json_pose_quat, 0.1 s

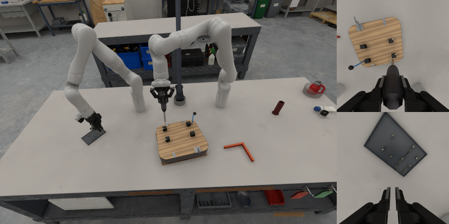R 324 -567 92, 1 16 -99, -100 1 0, 11. L 340 -118 330, 1 0 -100, 0 -100 0, 30. Camera 1043 -77 929, -71 -2 -71, 2 100 -5
{"right": {"position": [0.324, -0.567, 0.092], "rotation": [0.059, -0.700, 0.710, 0.056], "gripper": 0.011}, "left": {"position": [0.340, -0.118, 0.330], "rotation": [0.002, 1.000, -0.001, 0.005], "gripper": 0.030}}

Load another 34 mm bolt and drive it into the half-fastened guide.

{"right": {"position": [0.317, -0.584, 0.081], "rotation": [0.030, -0.608, 0.792, 0.037]}, "left": {"position": [0.340, -0.118, 0.331], "gripper": 0.020}}
